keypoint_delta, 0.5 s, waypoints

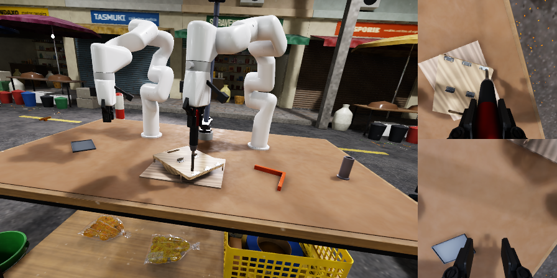R -423 201 828, 0 100 0, 23 0 -97, 40. L -36 145 626, -1 100 -1, -48 -2 -88, 30. Camera 391, 2 32 95, 100 -7 0

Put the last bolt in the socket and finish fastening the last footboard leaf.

R500500500 L501503502507501512493500486
